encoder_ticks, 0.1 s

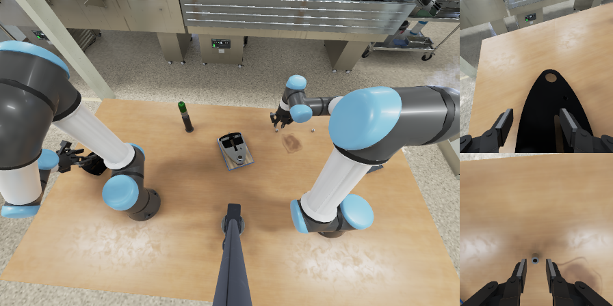R joints 8 16 118 134 90 11, 537 -219 61, 1 1 -100, -6 -100 -1, 30. L joints -106 1 140 115 51 43, 264 751 71, 70 -15 -70, -32 -94 -12, 68. Camera -95 5 846, 48 4 -88, 8 -100 0
2137,2228,3390,3572,3071,2177,30,845,2061,3643,3361,2623,2537,68

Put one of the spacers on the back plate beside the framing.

2139,2249,3396,3597,3071,2180,30,845,2061,3643,3361,2624,2537,68
